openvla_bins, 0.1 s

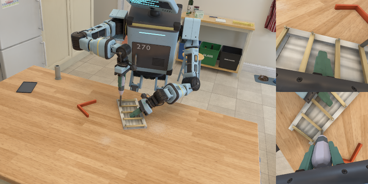R -99 -50 1568, -9 87 48, -41 41 -81, 33. L -37 141 1567, -82 56 12, -21 -49 85, 0. Base. Camera 1665, 8 -87 -48

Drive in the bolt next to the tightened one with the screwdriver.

128 125 126 128 128 128 1 128 128 128 128 128 128 0 128 128 128
